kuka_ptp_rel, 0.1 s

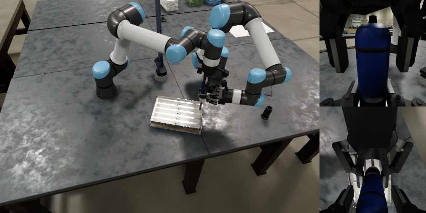R joints 40 24 64 88 90 -20, 483 111 322, -1 -1 -100, 87 -50 -1, 62. L joints -3 22 93 36 34 9, 482 111 265, -49 -86 -10, -87 50 0, 37. Camera 1227 -321 1076, -65 16 -74, 24 97 0

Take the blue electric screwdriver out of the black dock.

R: PTP_REL {A1 0.04, A2 0.02, A3 -0.02, A4 -0.02, A5 0.09, A6 0.29}
R: GRIP(21.7)
L: GRIP(0.4)
